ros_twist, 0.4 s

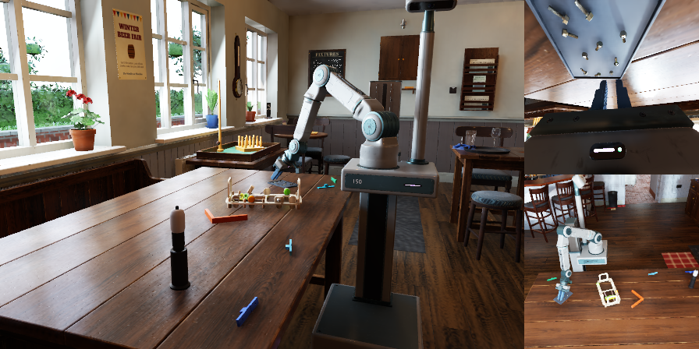R -218 -524 36, -25 -61 -75, 93 -37 0, 14. Base. Camera 1695 92 444, -92 -33 -19, -34 94 0

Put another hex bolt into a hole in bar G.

twist: {linear: {x: 0.006, y: 0.007, z: -0.011}, angular: {x: -0.36, y: 0.13, z: 0.03}}
gripper: {position: 0.014}
cmd_vel: {linear: {x: 0.000, y: 0.000}, angular: {z: 0.000}}
